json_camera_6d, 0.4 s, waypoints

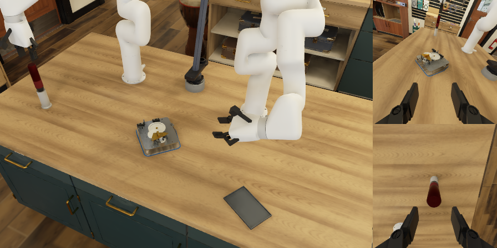R -669 -297 1353, -2 75 66, -90 -29 31, 60. L 129 13 1185, -86 -1 52, 33 -78 53, 60. Camera 1739, 0 -74 -68
{"right": {"position": [-0.669, -0.297, 1.353], "rotation": [-0.426, 0.594, -0.682, -0.904, -0.292, 0.311], "gripper": 0.060}, "left": {"position": [0.129, 0.013, 1.185], "rotation": [-0.399, -0.628, -0.668, 0.331, -0.778, 0.534], "gripper": 0.060}}

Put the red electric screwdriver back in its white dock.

{"done": true}
